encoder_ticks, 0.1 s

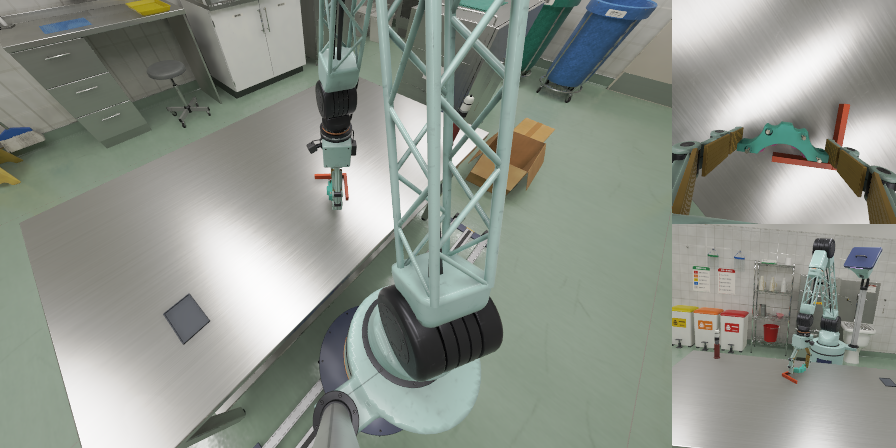R joints 12 29 136 -1 15 106, 536 -114 42, 1 -1 -100, 89 -46 1, 149. Torso joints 8. Base. Head -30 56. Camera 41 174 666, 48 -28 -83, -50 -86 0
2189,2377,3596,2039,2221,3252,149,8,0,0,2048,1705,2685

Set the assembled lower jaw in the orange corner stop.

2192,2377,3597,2040,2219,3250,139,8,0,0,2048,1705,2685
